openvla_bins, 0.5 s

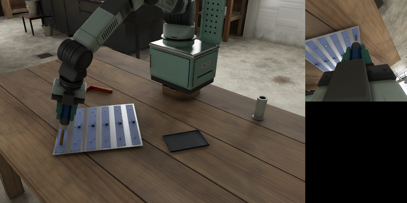R -281 44 873, -30 78 56, -94 -15 -30, 31. Camera 609, 0 -88 -48

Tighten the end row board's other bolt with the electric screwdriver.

125 127 129 126 132 122 0
